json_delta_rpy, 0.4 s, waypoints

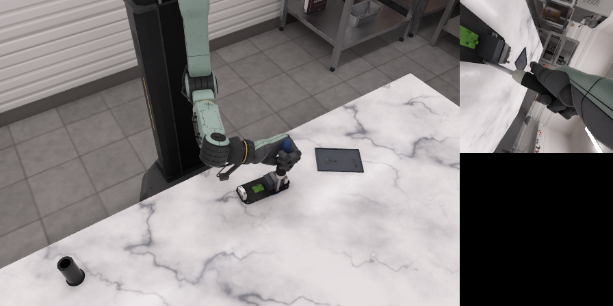R 569 57 143, 82 46 -34, -51 86 -4, 0, tips 79 114 95, 28 38 84, 6 37 70, -16 38 60. Camera 1016 -461 996, -55 34 -76, 53 85 0

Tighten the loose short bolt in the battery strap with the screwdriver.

{"arm": {"position": {"x": -1.7, "y": 0.0, "z": -0.8}, "rotation": {"roll": 0.5, "pitch": -0.6, "yaw": -0.5}, "thumb": {"thumb_x": -0.5, "thumb_y": 0.6, "thumb_z": 0.1}, "index": {"index_x": 0.2, "index_y": -0.1, "index_z": -4.2}, "middle": {"middle_x": 0.7, "middle_y": 3.3, "middle_z": 0.4}, "ring": {"ring_x": -0.3, "ring_y": 3.0, "ring_z": -0.9}}}
